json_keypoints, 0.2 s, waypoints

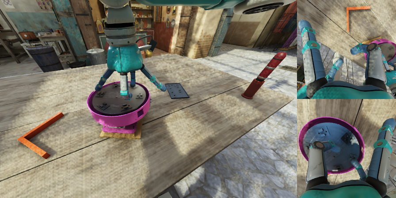R 402 -65 150, 3 -5 -100, -93 38 -5, 39, tips 0 -26 111, 93 0 111, 0 26 111, -96 0 108. L 367 213 280, 0 0 -100, 100 0 0, 29, tips 0 21 111, 92 0 112, 0 -21 111, -96 0 109. Base. Head -20 38. Camera 158 -29 313, 74 -27 -62, -34 -94 0
{"right": {"points": [398.0, -59.3, 270.2, 429.1, -76.2, 151.8, 374.5, -54.0, 148.9], "thumb": [0.0, -26.2, 111.3], "index": [93.4, 0.0, 111.1], "middle": [0.0, 26.1, 111.2], "ring": [-96.2, 0.0, 108.4]}, "left": {"points": [367.5, 212.6, 400.0, 391.8, 213.1, 280.0, 343.0, 213.1, 280.0], "thumb": [0.0, 21.4, 111.2], "index": [92.3, 0.0, 112.0], "middle": [0.0, -20.8, 111.4], "ring": [-96.1, 0.0, 108.6]}, "base": [0.0, 0.0, 0.000], "head": [-0.350, 0.668]}

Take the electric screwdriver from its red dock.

{"right": {"points": [396.3, -52.8, 273.0, 427.0, -71.5, 154.7, 372.3, -49.2, 151.8], "thumb": [0.0, -25.4, 111.3], "index": [96.4, 0.0, 108.6], "middle": [0.0, 26.6, 111.9], "ring": [-96.3, 0.0, 108.3]}, "left": {"points": [367.4, 212.2, 400.0, 391.7, 212.8, 280.0, 342.9, 212.8, 280.1], "thumb": [0.0, 21.1, 111.2], "index": [96.5, 0.0, 108.0], "middle": [0.0, -20.7, 111.5], "ring": [-96.3, 0.0, 109.0]}, "head": [-0.348, 0.668]}
